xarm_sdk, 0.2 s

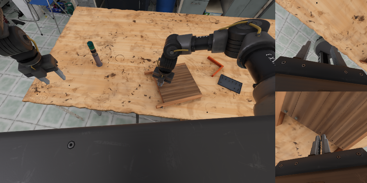R 475 -171 68, -4 2 -100, -50 -87 0, 6. L 419 350 268, 0 0 -100, 26 -96 0, 60. Base. Camera 112 -4 725, 44 -3 -90, -6 -100 0
right.set_servo_cartesian([475.4, -171.0, 68.3, 179.9, 2.4, -30.0])
right.set_gripper_position(46)
left.set_servo_cartesian([418.9, 350.4, 268.5, -179.8, 0.1, 15.4])
left.set_gripper_position(463)
base.move(0.0, 0.0, 0.0)

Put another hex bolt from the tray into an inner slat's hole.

right.set_servo_cartesian([478.5, -172.1, 64.1, 179.9, 2.4, -30.0])
right.set_gripper_position(0)
left.set_servo_cartesian([418.9, 350.1, 268.6, -179.8, 0.1, 15.3])
